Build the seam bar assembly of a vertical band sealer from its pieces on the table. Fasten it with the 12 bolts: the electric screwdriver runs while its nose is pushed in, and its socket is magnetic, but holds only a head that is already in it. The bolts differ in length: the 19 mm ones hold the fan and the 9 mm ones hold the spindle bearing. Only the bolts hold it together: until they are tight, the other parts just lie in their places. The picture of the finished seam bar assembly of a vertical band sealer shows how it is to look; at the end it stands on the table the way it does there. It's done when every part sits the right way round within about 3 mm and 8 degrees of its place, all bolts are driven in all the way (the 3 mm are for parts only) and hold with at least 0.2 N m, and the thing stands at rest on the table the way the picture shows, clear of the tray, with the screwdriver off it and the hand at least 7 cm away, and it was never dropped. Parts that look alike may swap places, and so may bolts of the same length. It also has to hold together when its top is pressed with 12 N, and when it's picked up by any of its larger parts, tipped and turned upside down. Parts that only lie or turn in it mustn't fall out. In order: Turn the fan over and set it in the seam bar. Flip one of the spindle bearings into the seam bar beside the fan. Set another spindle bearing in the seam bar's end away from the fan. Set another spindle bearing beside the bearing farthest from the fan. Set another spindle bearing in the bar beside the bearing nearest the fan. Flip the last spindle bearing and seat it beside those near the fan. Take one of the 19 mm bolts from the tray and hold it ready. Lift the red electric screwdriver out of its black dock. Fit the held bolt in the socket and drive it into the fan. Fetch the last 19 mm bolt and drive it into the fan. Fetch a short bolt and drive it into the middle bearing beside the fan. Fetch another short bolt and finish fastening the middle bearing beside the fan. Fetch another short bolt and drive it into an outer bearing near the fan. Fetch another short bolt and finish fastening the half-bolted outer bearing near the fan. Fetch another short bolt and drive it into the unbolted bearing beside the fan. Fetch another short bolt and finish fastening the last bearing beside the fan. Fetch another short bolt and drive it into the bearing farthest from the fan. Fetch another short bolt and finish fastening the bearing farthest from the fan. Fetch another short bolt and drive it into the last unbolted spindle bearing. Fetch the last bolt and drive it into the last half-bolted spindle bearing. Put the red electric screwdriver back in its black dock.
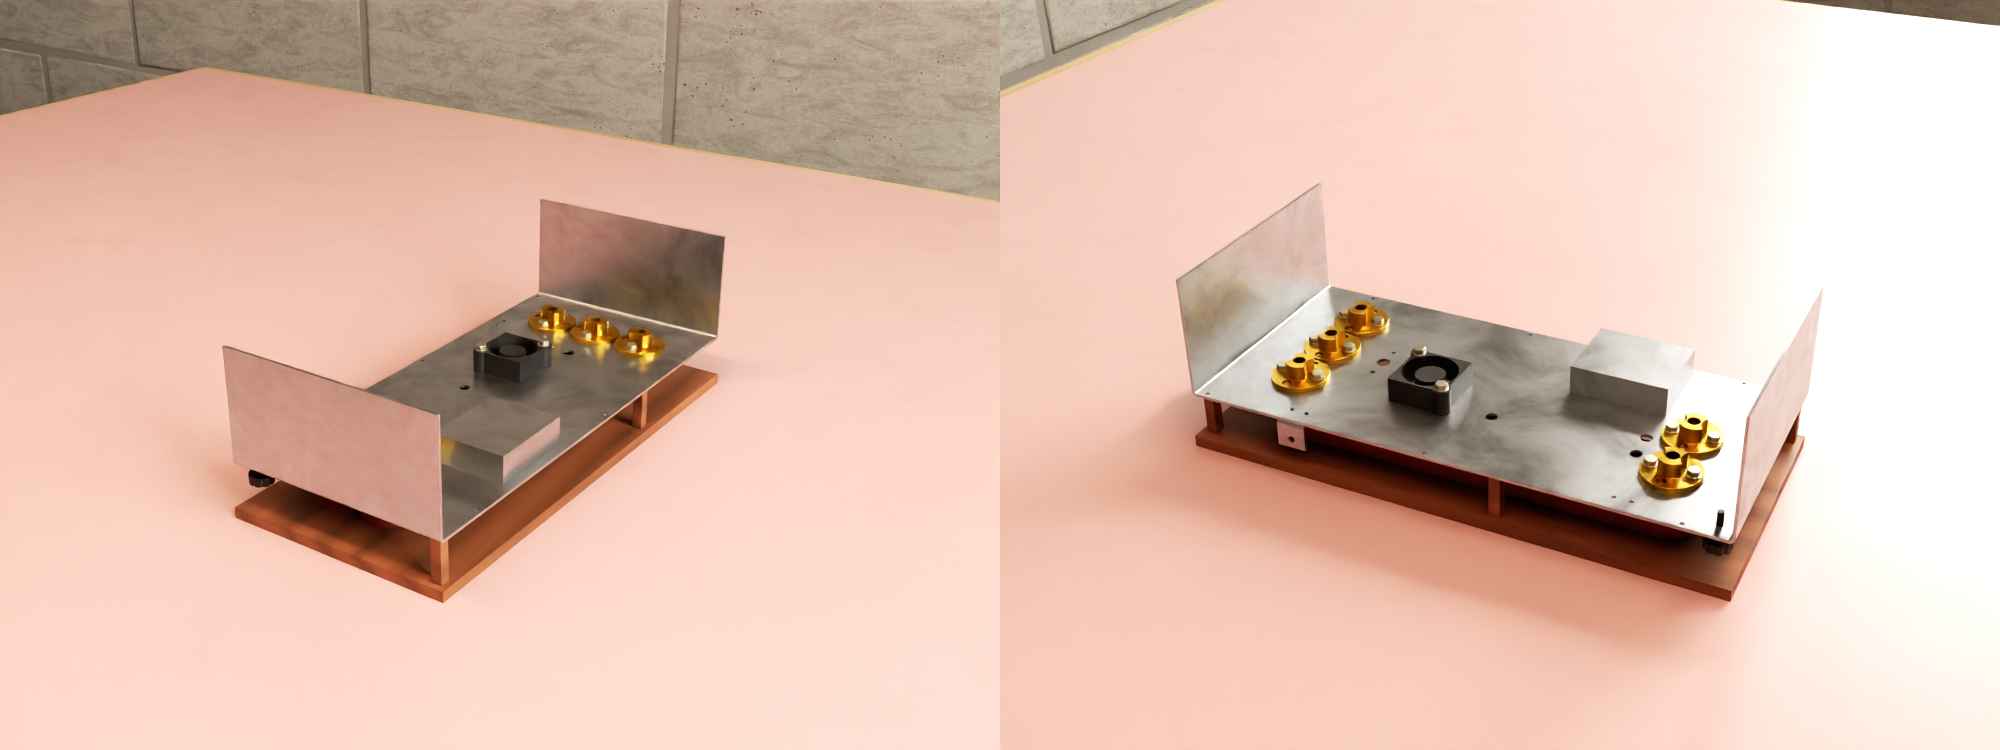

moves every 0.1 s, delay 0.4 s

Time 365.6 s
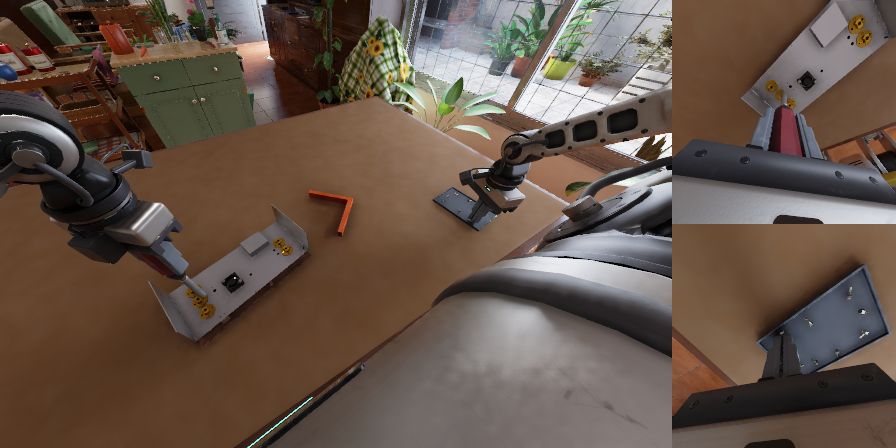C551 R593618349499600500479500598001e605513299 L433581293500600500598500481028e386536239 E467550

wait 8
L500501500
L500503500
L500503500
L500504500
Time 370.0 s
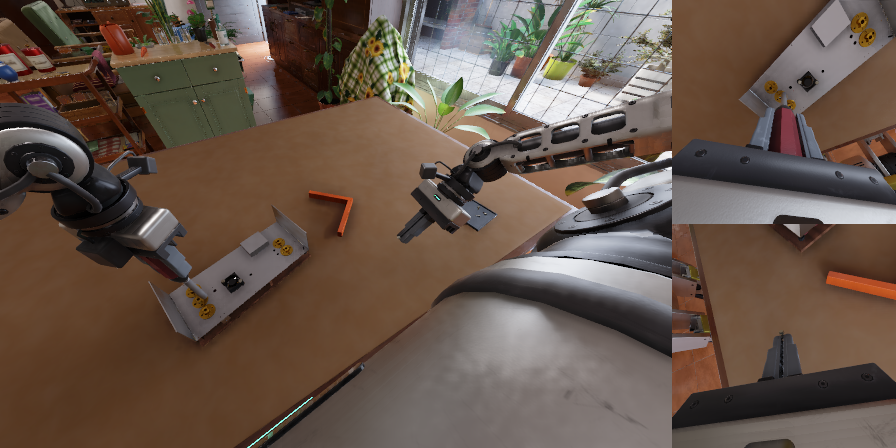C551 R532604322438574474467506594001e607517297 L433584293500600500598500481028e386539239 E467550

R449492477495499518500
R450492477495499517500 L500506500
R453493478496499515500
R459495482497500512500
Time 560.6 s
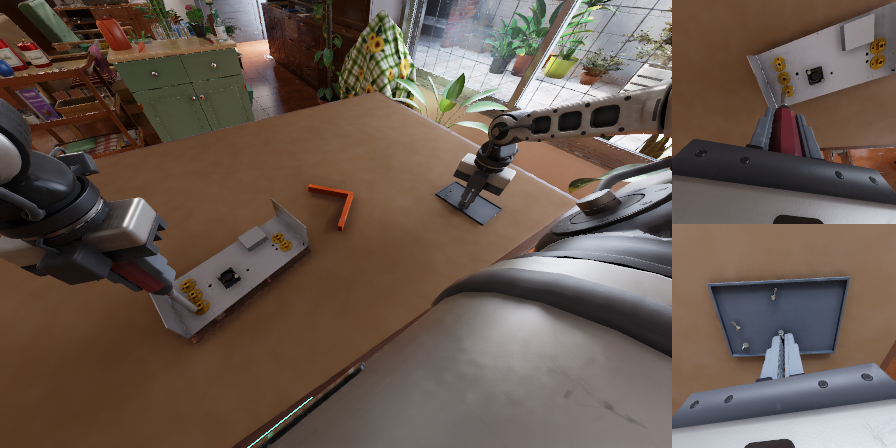C550 R591613356499600500573500432004e611520299 L439576283500600500597500523028e388528233 E467550

hold
hold
hold
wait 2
Re496492504 Le501526503
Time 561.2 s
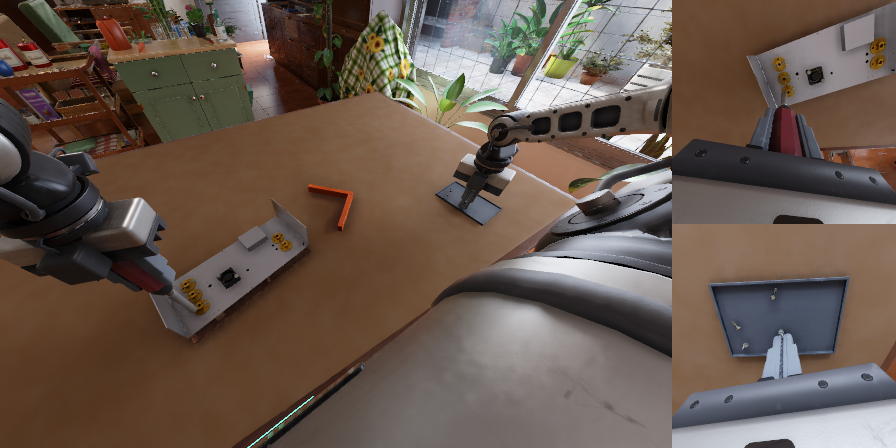C550 R591613356500600500573500432001e611519299 L439576283500600500597500523028e388528233 E467550

hold
hold
hold
hold
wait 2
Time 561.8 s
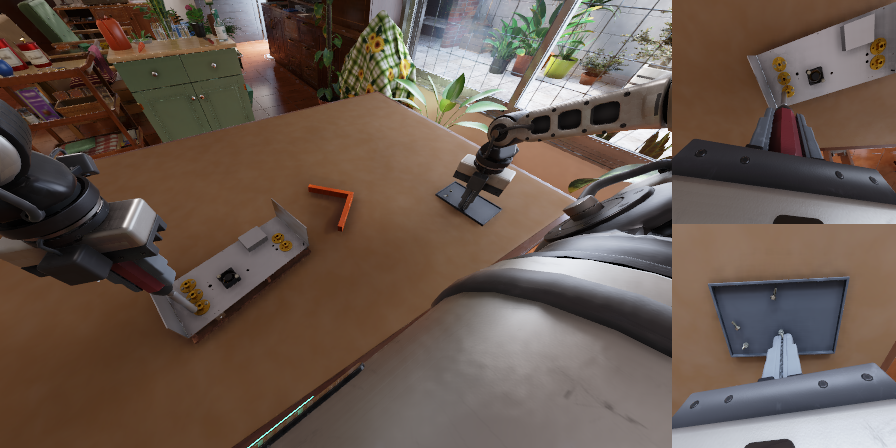C550 R591613356500600500573500432001e610517300 L439577283501600500597499523028e388535233 E467550

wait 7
L500501500
L500504500
L500506500
L500507500
hold
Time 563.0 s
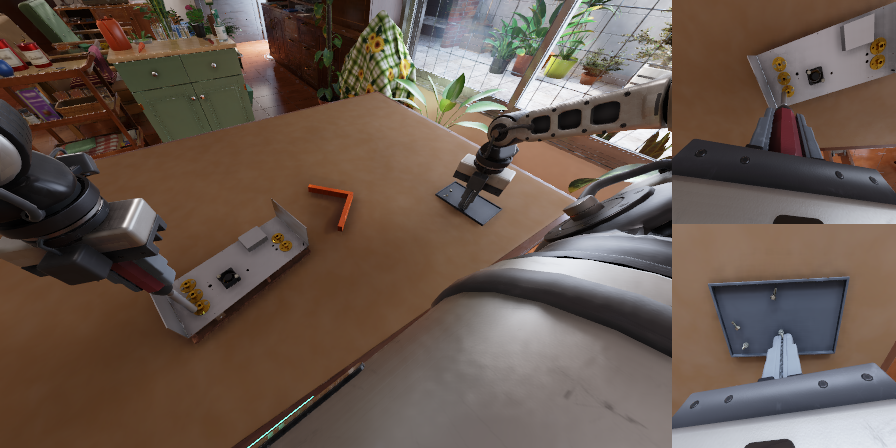C550 R591613356500600500573500432001e610517300 L439577283500600500597500523028e388535234 E467550

hold
hold
hold
hold
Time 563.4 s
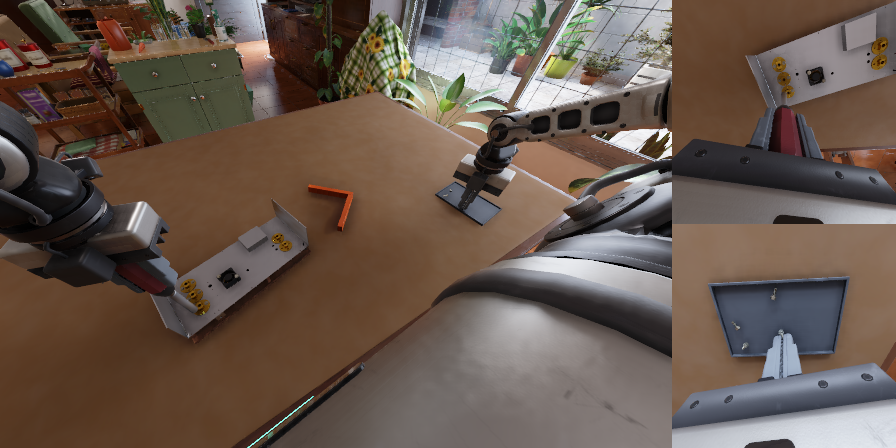C550 R591613356500600500573500432001e610518300 L439578283500600500597500523028e388535234 E467550

hold
hold
L500505500e500507499
hold
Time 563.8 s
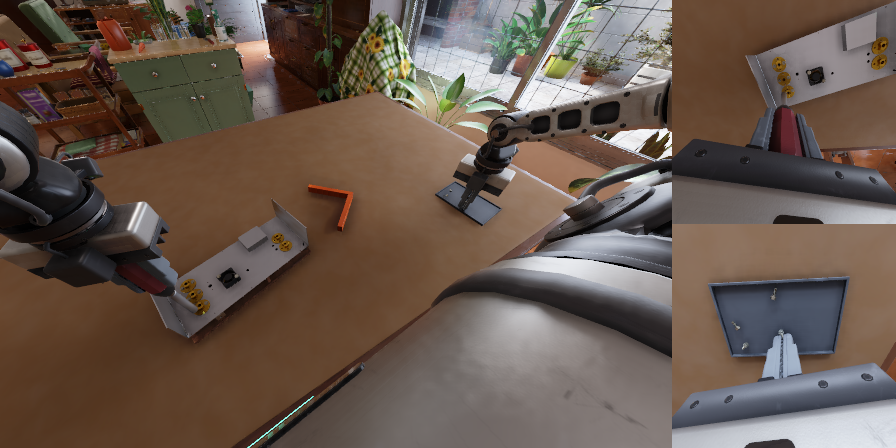C550 R591613356500600500573500432001e610518300 L439578283500600500597500523028e388535234 E467550

L500506500
hold
hold
hold
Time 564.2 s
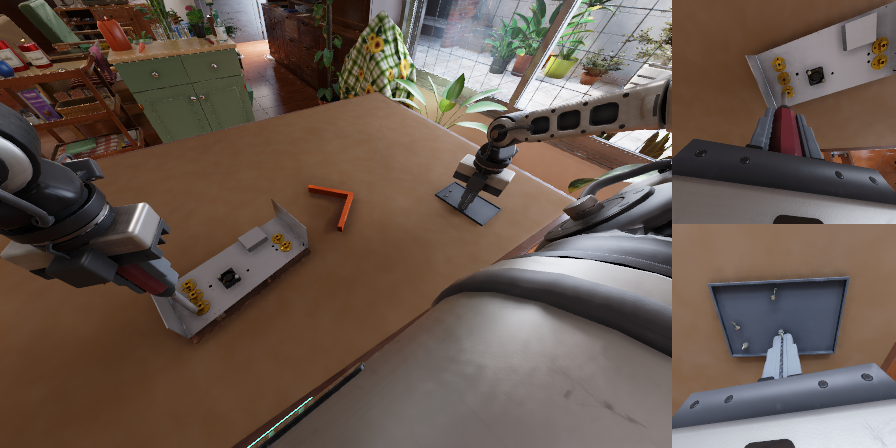C550 R591613356500600500573500432001e610518300 L439578283500600500597500523028e388537234 E467550

R500499500
R499496500
R495491499500497501500
R490486495499493503500
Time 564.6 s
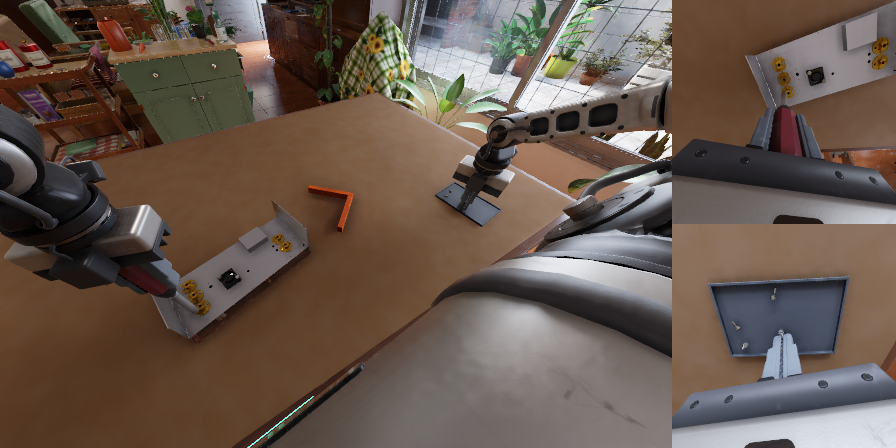C550 R591614356500600500573500432001e610518300 L439579283500600500597500523028e388537234 E467550

R481484489498486507500
R471485483498479511500
R461489478498471515500
R454492474499466518500 L500505500
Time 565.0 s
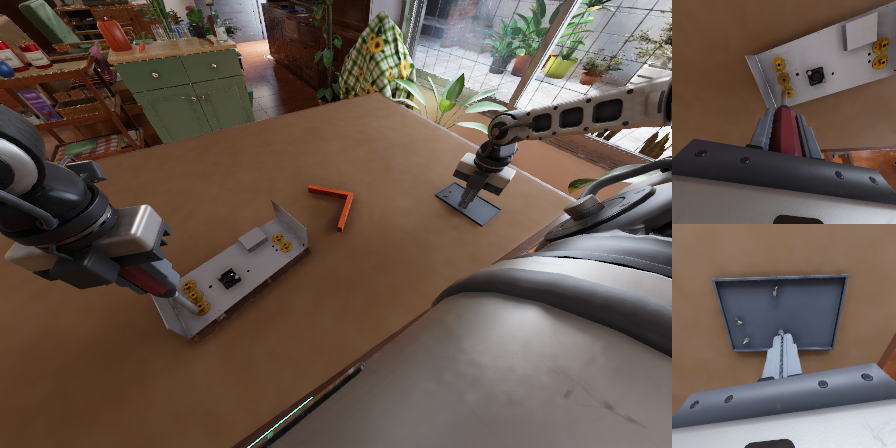C550 R590611356499600500575501434001e610517299 L439579283500600500597500523028e388537234 E467550

R450493472501464520500
R449492472503463521500 L500505500
R449493473506464522500
R449494474508465524500e504515499 L500506500
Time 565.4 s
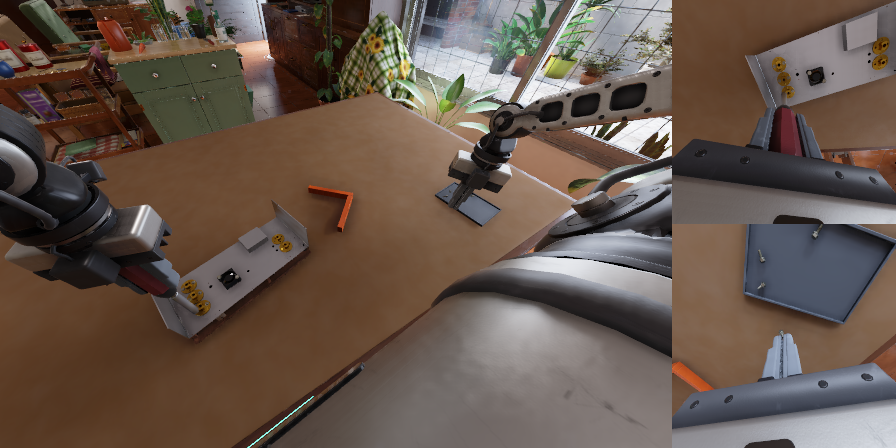C550 R576606348482598494592515464001e611513296 L439579283500600500597500523028e388538234 E467550

R451493473510466525500
R452492472512468525500
R451493472514470526500
R450495471516471527500
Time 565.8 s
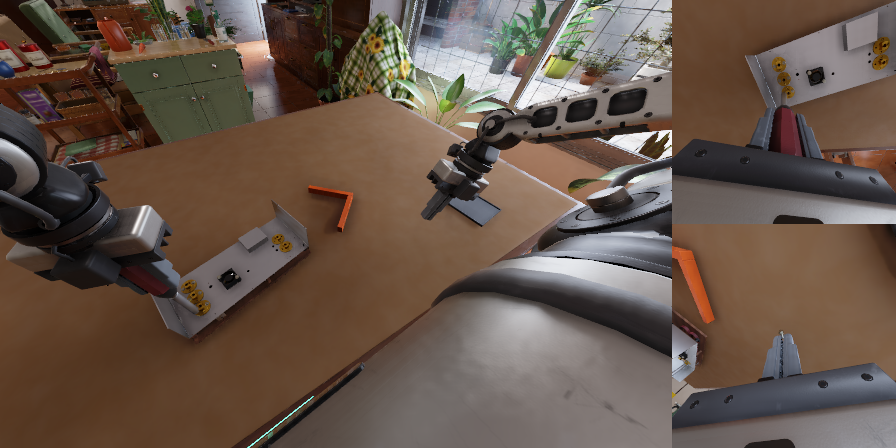C550 R554602336458589483588545517001e612515295 L439579283500600500597500523028e388538234 E467550

R450494471519473528500
R451491472521475529500
R452491472522478529500
R453493473523480529500
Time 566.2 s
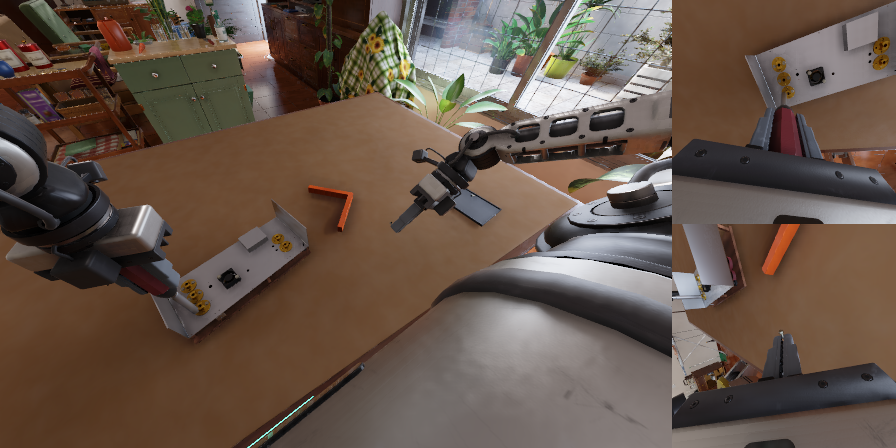C550 R533599324436573474547563561001e613521296 L439579283500600500597500523028e388538234 E467550

R453493474523482529500
R453492475523485529500 L500506500
R457493478521489525500
R462494481517492519500
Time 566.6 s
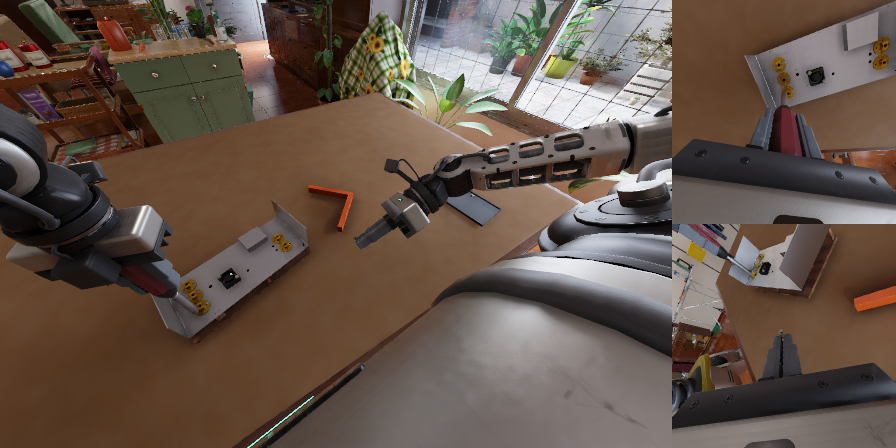C550 R511595311420551467495548587001e611529301 L439579283500600500597500523028e388538234 E467550

R471496486511495512500
R481498490505498506500
R490500495502499503500
hold
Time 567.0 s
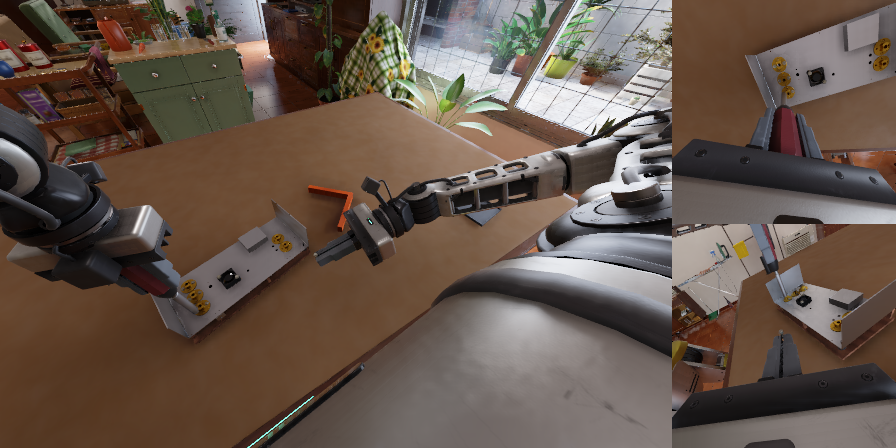C550 R492592301412529463465511593001e604541309 L439579283500600500597500524028e388538234 E467550

hold
hold
R500500500
hold
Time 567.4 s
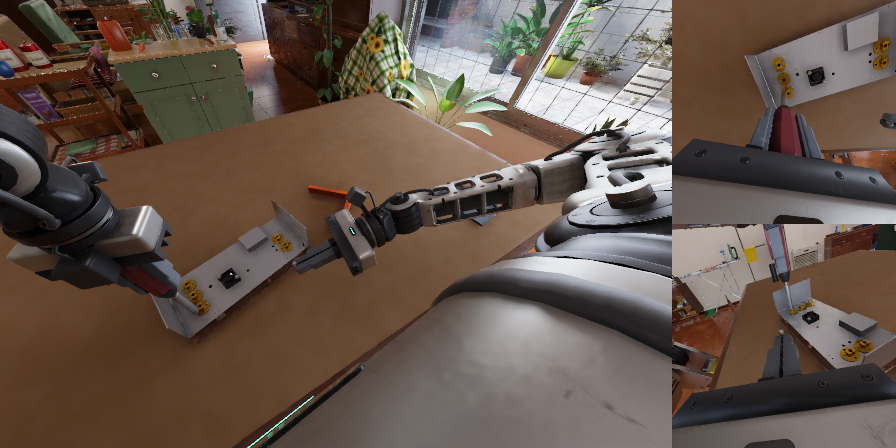C550 R485592297410523462461500592001e599549312 L439579283500600500597500523028e388538234 E467550

L500507500
hold
hold
hold
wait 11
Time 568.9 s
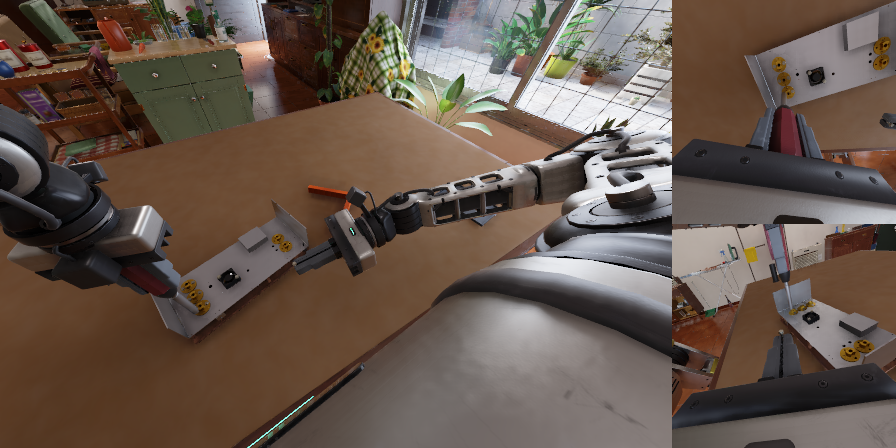C550 R485592297411523462461500592001e599549312 L439579283500600500597500523028e388538234 E467550

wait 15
L500505500
L500500500
L500494500
L503489501
L509483502501501500500
L519478505501503499500
L527477507500505499500
L535478510500506500500
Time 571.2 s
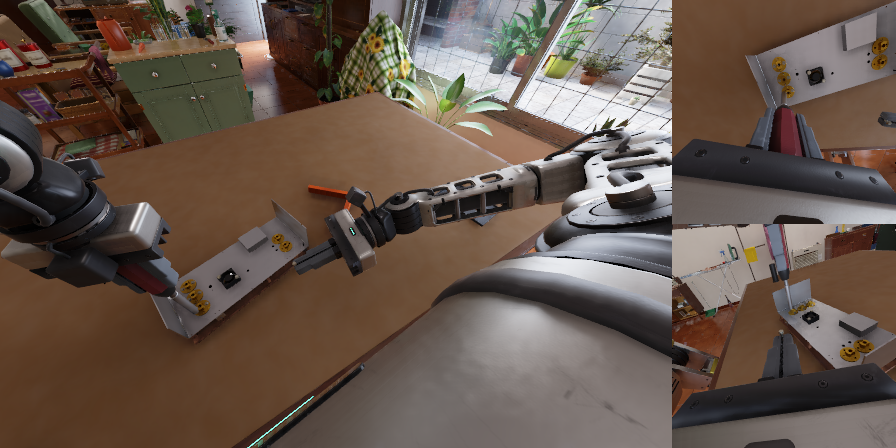C550 R485592297411523462461500592001e599549312 L439578283500600500597500523028e388537234 E467550

L541480512500507500500
L544482512500508500500
L545483512500508500500
L546485512500508500500
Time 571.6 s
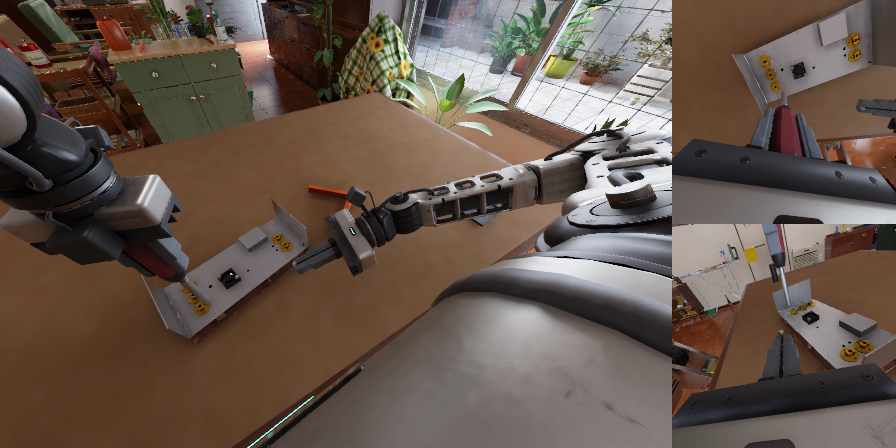C550 R485591297411523462461500592001e599549312 L448569286501600501598499518028e392533240 E467550

L544486512500507499500
L538489511501506499500
L531493508501505500500
L521497505500504500500
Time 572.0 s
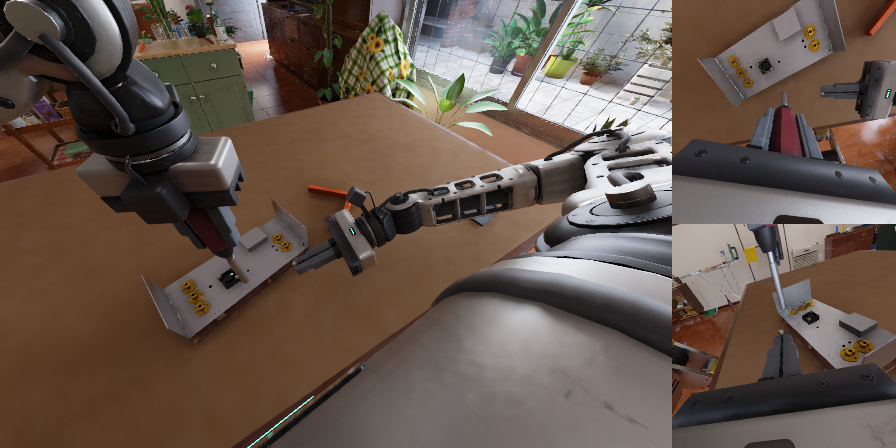C550 R485592297411523462461500592001e599549312 L468561291500600500600500506028e405527255 E467550

L512499503
L505500502
hold
hold
